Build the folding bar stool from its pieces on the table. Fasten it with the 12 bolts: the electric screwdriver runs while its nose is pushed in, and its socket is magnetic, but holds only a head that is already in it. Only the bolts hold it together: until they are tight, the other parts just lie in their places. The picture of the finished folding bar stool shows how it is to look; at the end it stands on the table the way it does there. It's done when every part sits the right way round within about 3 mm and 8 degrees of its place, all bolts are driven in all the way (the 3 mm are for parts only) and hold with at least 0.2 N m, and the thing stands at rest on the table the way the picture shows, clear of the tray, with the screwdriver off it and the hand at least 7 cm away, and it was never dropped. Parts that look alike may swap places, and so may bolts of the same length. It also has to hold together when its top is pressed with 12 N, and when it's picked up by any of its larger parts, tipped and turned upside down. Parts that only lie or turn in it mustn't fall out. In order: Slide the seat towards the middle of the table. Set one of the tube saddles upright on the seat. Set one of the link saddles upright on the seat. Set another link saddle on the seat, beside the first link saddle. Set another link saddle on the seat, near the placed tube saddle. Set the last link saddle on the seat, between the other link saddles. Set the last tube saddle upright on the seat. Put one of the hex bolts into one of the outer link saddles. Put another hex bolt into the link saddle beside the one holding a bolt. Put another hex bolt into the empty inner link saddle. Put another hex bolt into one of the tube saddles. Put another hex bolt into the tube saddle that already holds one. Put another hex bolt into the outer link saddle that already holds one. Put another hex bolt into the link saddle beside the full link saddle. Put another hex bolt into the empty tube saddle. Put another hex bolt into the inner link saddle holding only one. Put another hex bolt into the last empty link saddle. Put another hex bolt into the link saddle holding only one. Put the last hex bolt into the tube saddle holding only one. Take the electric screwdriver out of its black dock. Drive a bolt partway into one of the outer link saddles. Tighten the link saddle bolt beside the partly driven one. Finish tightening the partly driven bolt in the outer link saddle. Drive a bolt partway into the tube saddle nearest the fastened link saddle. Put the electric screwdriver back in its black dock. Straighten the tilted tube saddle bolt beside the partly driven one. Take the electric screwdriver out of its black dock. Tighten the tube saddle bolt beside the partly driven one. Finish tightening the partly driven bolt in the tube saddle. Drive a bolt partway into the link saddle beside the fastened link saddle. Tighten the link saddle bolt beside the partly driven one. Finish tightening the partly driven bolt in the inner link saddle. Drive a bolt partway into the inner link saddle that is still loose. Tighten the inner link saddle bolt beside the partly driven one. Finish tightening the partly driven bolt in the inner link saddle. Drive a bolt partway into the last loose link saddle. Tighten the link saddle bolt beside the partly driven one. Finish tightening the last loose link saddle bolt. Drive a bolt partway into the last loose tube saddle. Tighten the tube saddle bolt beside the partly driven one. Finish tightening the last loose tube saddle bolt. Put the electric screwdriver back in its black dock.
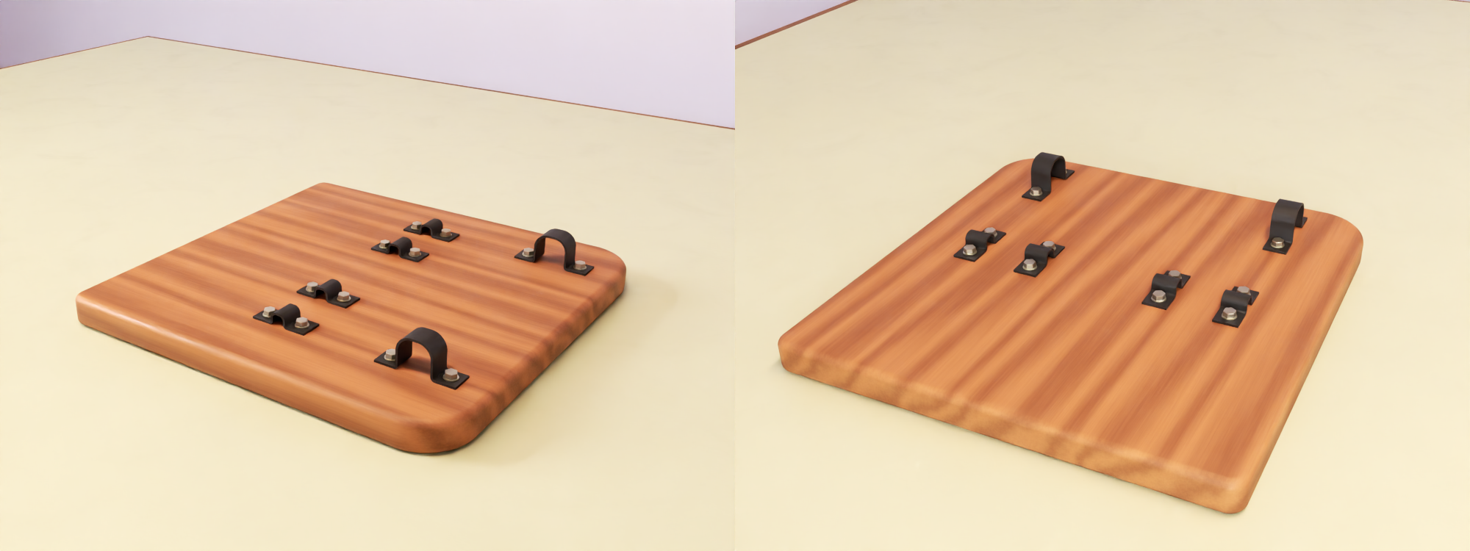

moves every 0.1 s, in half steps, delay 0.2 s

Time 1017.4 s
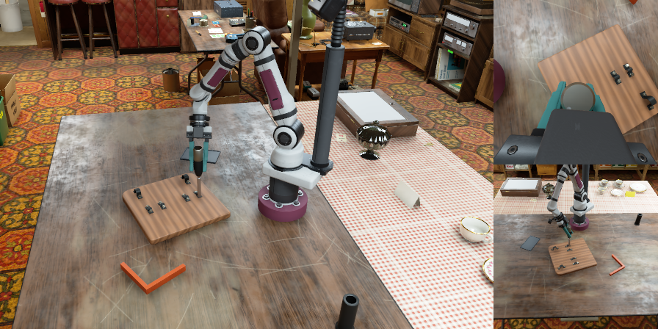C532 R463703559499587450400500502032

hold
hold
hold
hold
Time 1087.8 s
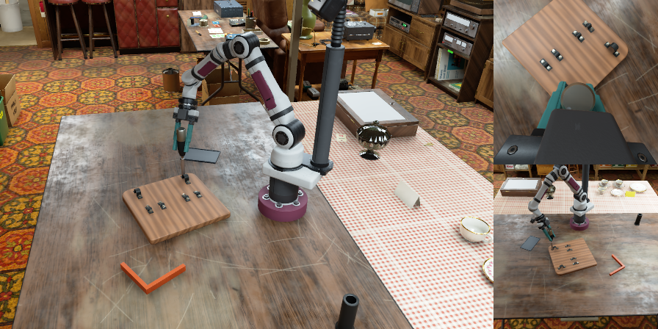C532 R444701588486587453404500529032

hold
hold
hold
hold
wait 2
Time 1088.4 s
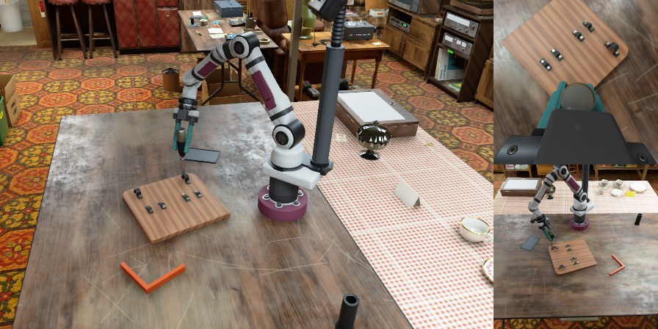C532 R444702588486587453404500529032

hold
hold
hold
hold
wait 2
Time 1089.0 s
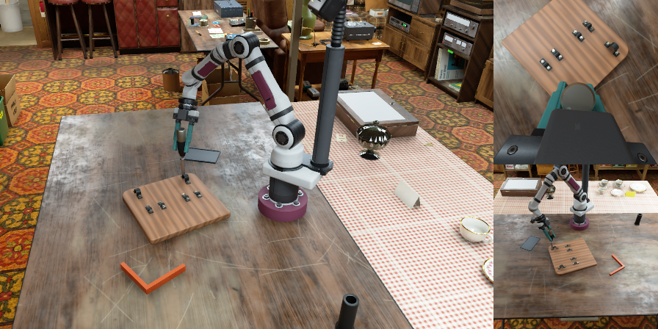C532 R444702588486587453404500529032

hold
hold
hold
hold
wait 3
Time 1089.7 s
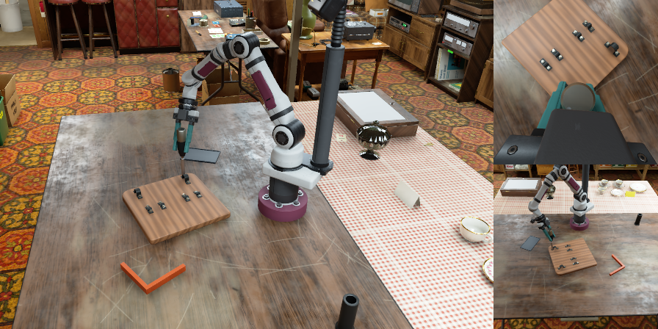C532 R444702588486587453404500529032

hold
hold
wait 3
R502504500
hold
